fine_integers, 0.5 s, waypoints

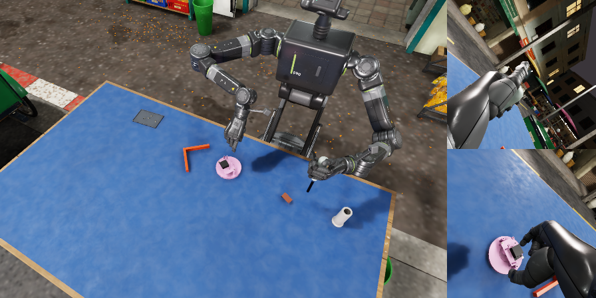R 493 -155 142, 0 0 -100, 100 -1 0, 32, tips 15 14 124, 15 79 125, 6 43 74, -10 40 66, -21 39 59. L 564 136 337, -1 -98 22, -99 -1 -12, 0, tips 66 -95 79, 22 -50 89, 5 -46 85, -11 -41 79, -29 -47 75. Base. Camera 1135 108 1065, -52 -27 -81, -45 89 -1
49287,-15544,14245,-22298,-22108,-15,3172,1529,1441,12422,1538,7877,12544,636,4350,7440,-989,4034,6577,-2136,3907,5950,56407,13581,33692,9874,-11264,13892,0,6561,-9532,7894,2175,-5040,8907,508,-4624,8477,-1118,-4119,7911,-2897,-4730,7495,0,0,0

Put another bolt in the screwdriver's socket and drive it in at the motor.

49254,-15642,14262,-22293,-22104,-37,3201,1535,1451,12423,1542,7882,12542,652,4334,7372,-990,4039,6513,-2125,3906,5952,56360,13457,33772,9906,-11310,13878,0,6492,-9488,8063,2183,-4943,8431,511,-4619,7934,-1129,-4184,7452,-2900,-4675,7345,-128,-14819,1
